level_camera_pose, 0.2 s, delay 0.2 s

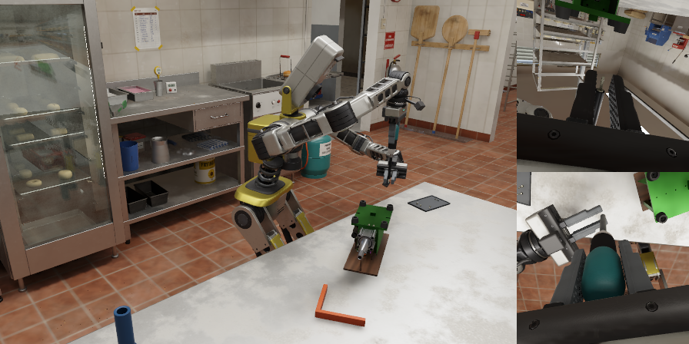R 479 464 1555, 0 100 0, -52 0 -86, 35. L 482 627 1563, -35 9 -93, 93 0 -36, 15. Base. Camera 798, 0 35 94, 100 1 0
R620616639500600500448500414035 L620657641465509407593500464015 B500500500

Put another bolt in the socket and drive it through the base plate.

R620616639500600500448500414025 L621657642464509407593500464018
